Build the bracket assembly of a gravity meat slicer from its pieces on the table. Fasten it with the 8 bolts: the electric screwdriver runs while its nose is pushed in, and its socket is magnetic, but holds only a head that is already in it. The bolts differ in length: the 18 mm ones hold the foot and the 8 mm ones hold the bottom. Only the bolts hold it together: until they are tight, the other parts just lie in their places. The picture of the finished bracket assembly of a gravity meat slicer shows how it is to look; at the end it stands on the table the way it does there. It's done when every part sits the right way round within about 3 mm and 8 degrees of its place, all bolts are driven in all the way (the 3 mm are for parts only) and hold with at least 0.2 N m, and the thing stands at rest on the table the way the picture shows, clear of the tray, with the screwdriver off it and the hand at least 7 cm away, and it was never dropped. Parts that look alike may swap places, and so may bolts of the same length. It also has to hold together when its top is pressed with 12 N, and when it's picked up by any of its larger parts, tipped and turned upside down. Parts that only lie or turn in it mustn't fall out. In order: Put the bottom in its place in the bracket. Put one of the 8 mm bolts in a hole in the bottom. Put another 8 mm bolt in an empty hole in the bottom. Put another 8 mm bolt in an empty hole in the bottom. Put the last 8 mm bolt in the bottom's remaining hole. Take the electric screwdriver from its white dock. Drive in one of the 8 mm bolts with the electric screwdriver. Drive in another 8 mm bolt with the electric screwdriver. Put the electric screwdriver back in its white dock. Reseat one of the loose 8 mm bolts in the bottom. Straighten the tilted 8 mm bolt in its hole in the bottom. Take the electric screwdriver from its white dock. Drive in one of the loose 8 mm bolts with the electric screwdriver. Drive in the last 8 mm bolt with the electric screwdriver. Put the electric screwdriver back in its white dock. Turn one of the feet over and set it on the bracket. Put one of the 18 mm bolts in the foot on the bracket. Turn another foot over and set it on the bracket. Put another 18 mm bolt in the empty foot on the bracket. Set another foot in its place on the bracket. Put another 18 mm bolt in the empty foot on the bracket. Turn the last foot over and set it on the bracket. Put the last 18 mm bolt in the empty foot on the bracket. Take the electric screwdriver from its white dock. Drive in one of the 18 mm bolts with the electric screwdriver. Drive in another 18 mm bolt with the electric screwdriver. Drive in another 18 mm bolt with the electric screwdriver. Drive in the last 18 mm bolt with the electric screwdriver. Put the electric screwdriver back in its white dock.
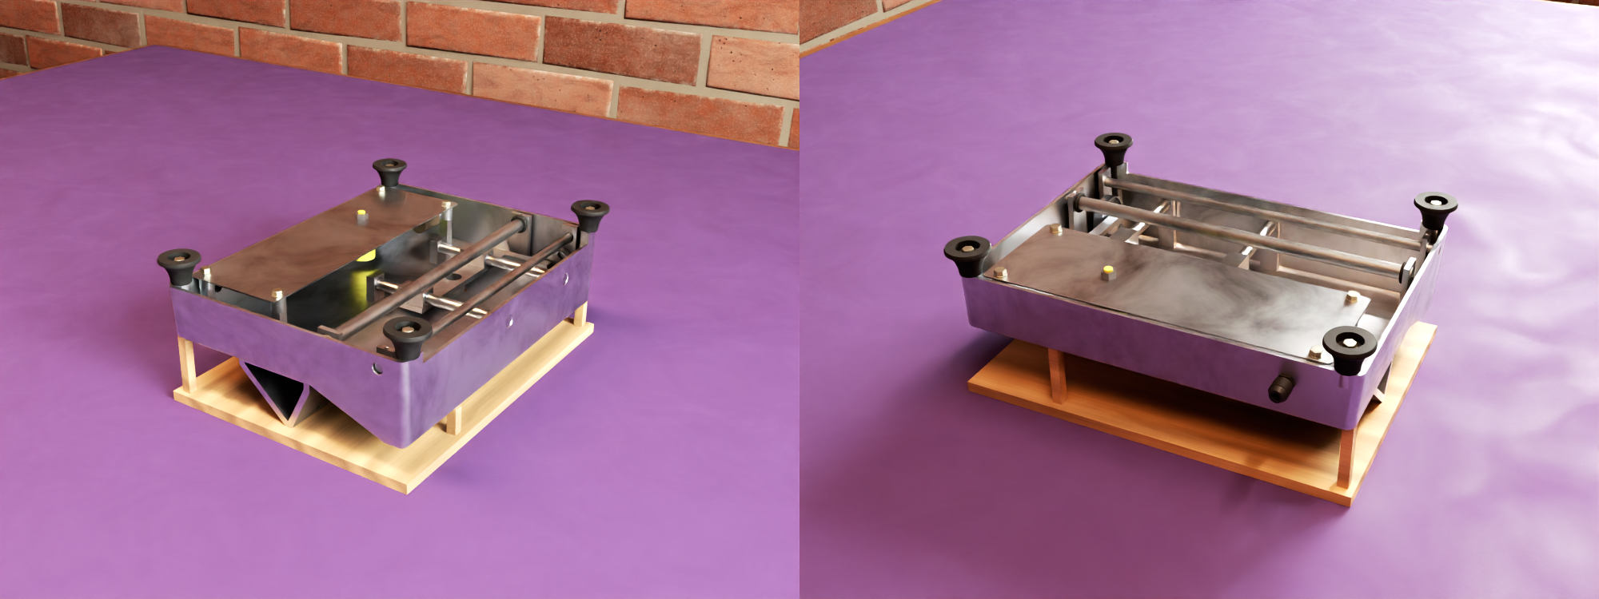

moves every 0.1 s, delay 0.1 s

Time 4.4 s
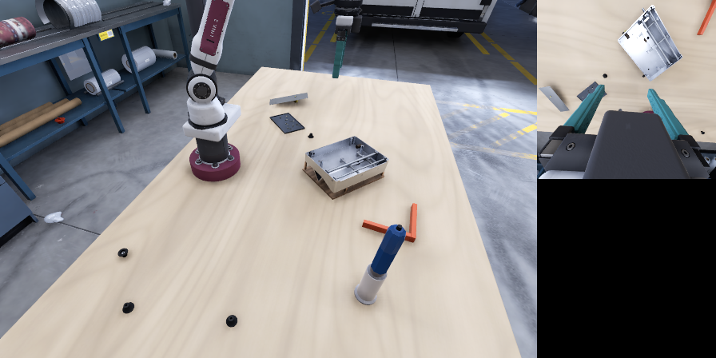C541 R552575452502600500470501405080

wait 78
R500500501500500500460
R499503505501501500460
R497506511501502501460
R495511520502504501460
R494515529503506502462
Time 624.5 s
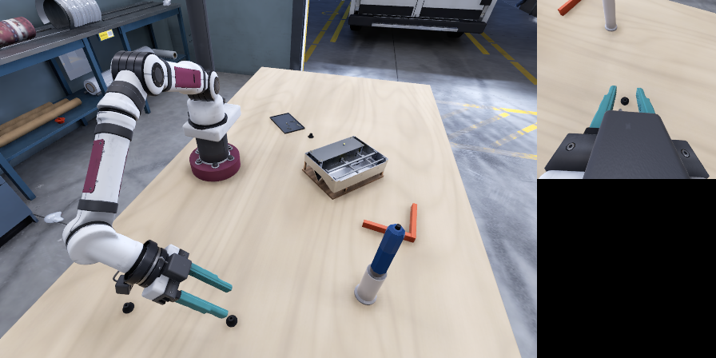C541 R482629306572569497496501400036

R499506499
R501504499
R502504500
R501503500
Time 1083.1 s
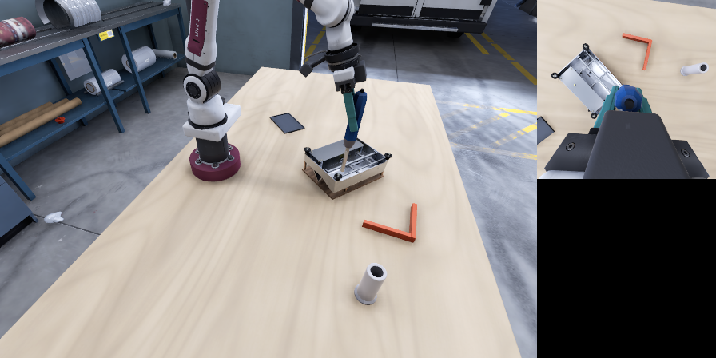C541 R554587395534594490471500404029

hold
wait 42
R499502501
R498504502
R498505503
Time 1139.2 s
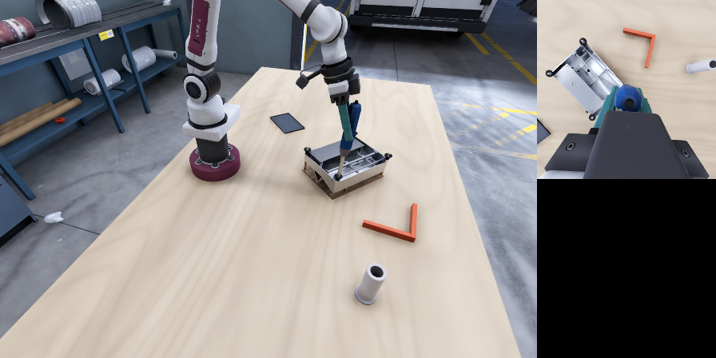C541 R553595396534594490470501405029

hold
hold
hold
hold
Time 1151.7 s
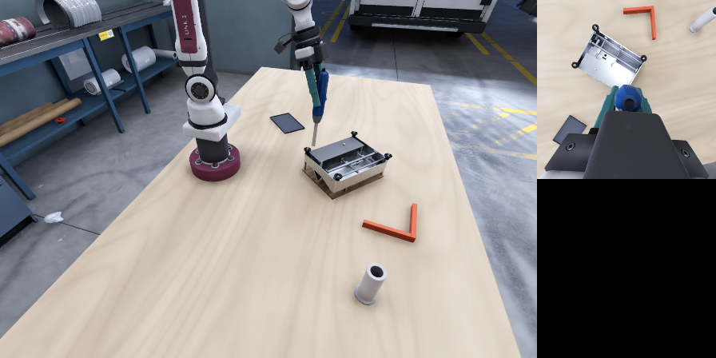C541 R537586425530593479443500418029

R496499506
R497500504500501500500
R499501502
R500501501
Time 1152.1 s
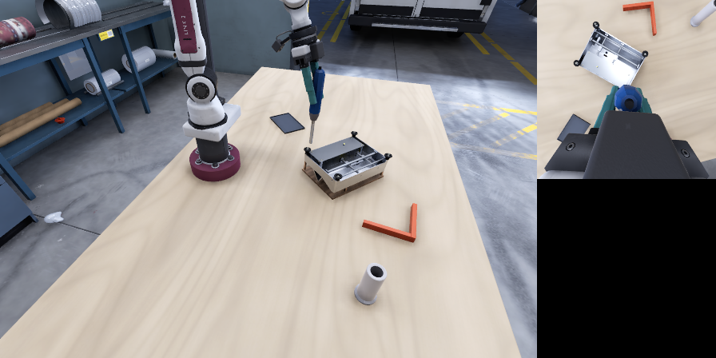C541 R536587428529593479440501420029

R500501501
hold
R499500500
R499500500
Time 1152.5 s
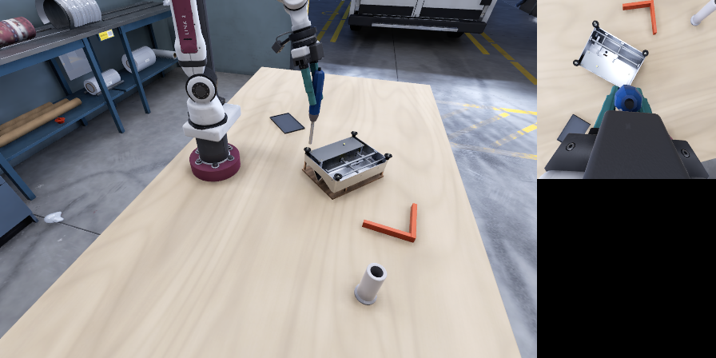C541 R536587428529593479440501420029

hold
hold
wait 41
R499501500
R499503500
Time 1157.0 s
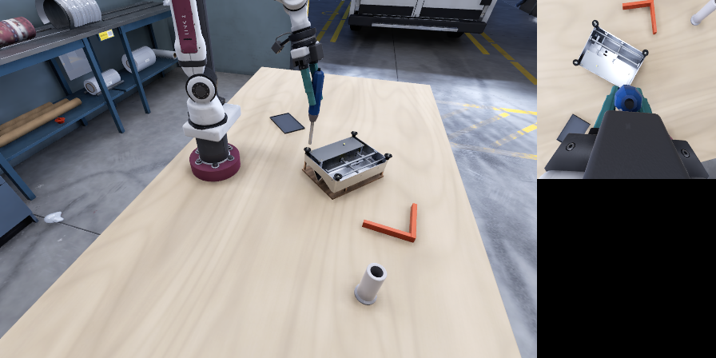C541 R535588428529593479440501420029

R498505501
R498505501
R498504501
R498503501
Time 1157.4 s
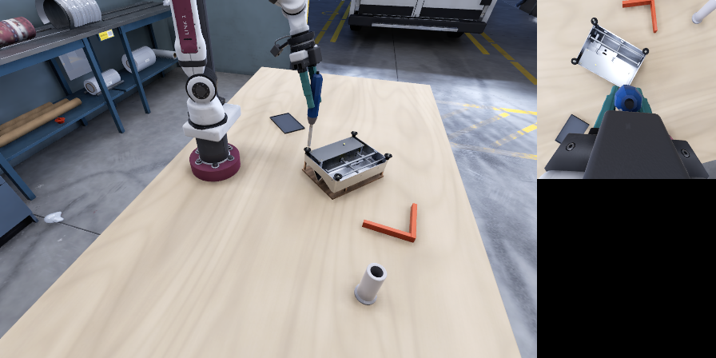C541 R535590428529593479440501420029

R499502501
R499501501
hold
hold
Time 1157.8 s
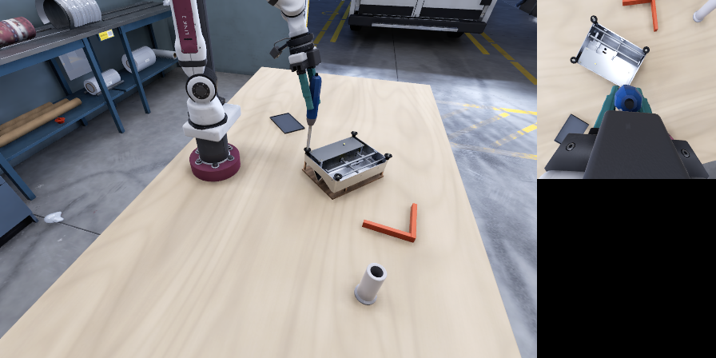C541 R534591429529593479440501420029

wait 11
R500499499
R501499498501500501500
hold
hold
hold
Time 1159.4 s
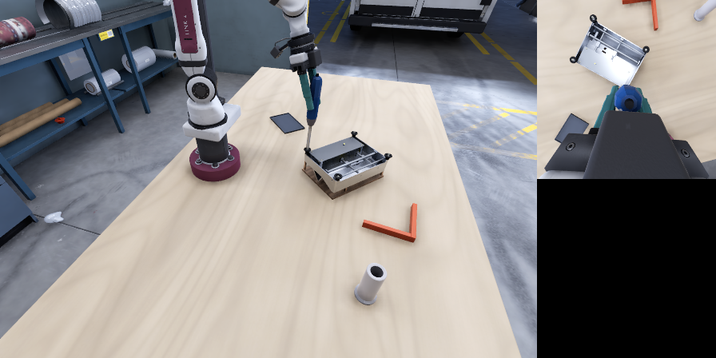C541 R534591428528594480440501420029

R500499500
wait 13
R500500500
R500502500
hold
R500501500
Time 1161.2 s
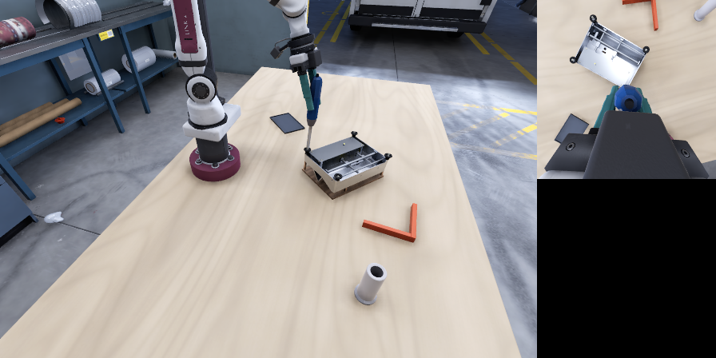C541 R535592428528594480440501420029

hold
R500501500
hold
R499500500
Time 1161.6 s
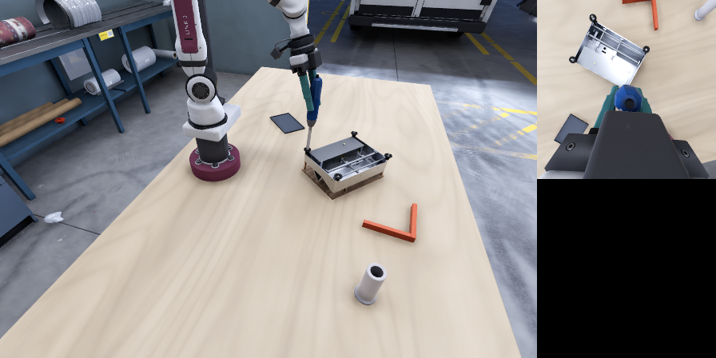C541 R535592428528594480440501420029

hold
R500500500
hold
hold
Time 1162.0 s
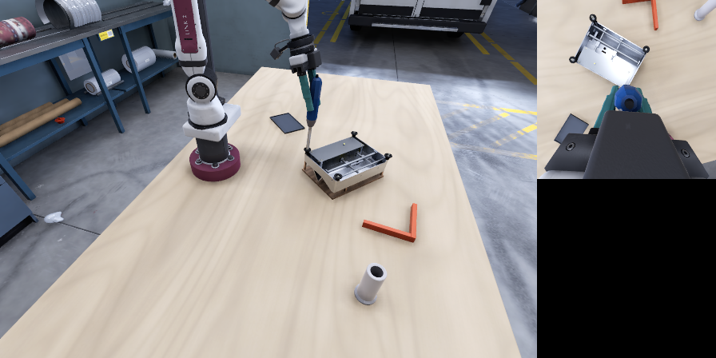C541 R534592428528594480440501420029

hold
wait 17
R500500500500505500500
R499500500500512500500
R499500499500517500500
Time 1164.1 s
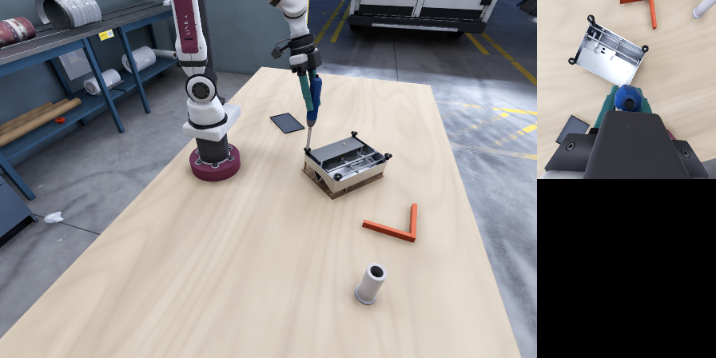C541 R534592428527594478436501423029

R500500499500520500500
R500500500500520500500
R499500500500519500500
R499500499500519500500
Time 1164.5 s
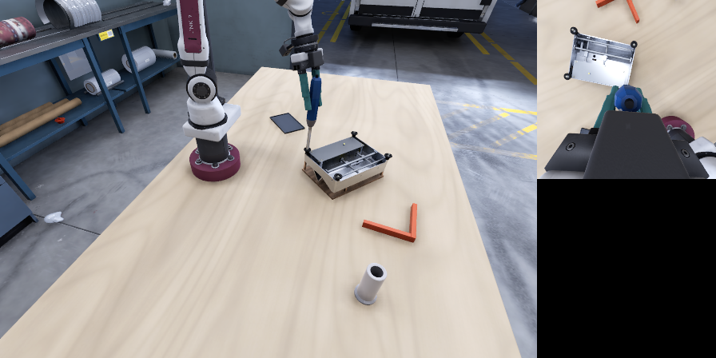C541 R534592428519594471415501447029

R499500500500520500500
R499500500500520500500
R499500500500519500500
R499500500500519500500
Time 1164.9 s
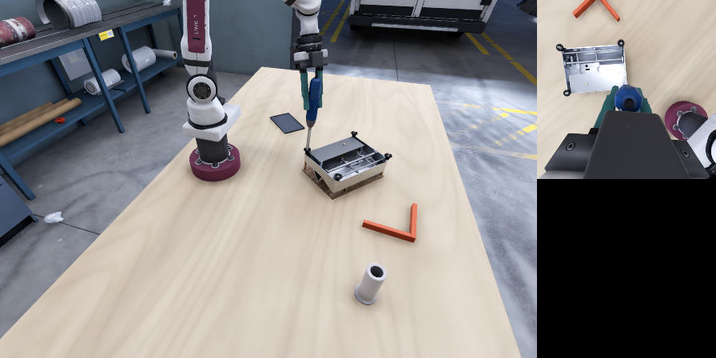C541 R534592427511594467405501470029

R499500500500520500500
R500500500500520500500
R499501500500519500500
R499500500500519500500
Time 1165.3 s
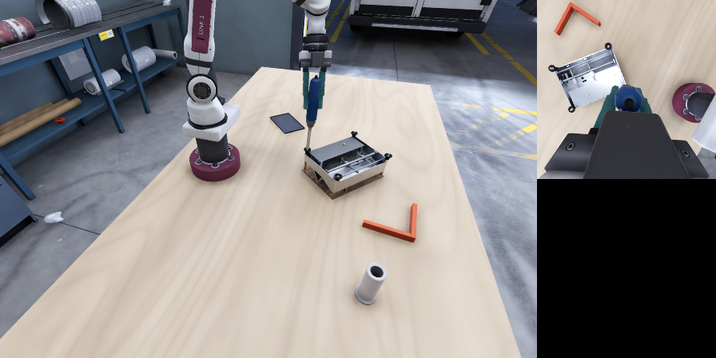C541 R533592427501594465400500498029

R499500500500519500500
R500500500500515500500
R500501500500508500500
hold
